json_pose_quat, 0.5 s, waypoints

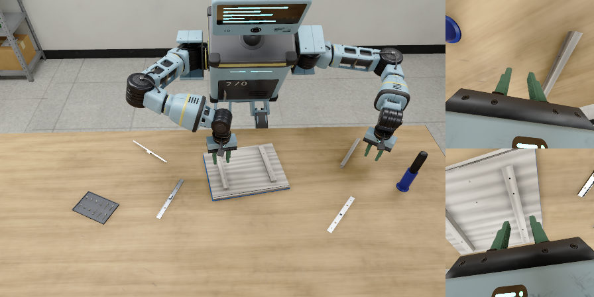R 451 -132 841, 1 -1 -100, 15 -99 1, 41. L 421 500 810, 0 0 -100, -62 -79 0, 34. Base. Camera 1352 -167 1871, -68 3 -73, 4 100 0
{"right": {"position": [0.451, -0.132, 0.841], "rotation": [0.005, 0.997, 0.076, 0.003], "gripper": 0.041}, "left": {"position": [0.421, 0.500, 0.810], "rotation": [0.000, -0.945, 0.326, -0.001], "gripper": 0.034}, "base": [0.000, 0.000, 0.000]}

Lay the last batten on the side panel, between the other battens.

{"left": {"position": [0.390, 0.421, 0.794]}}
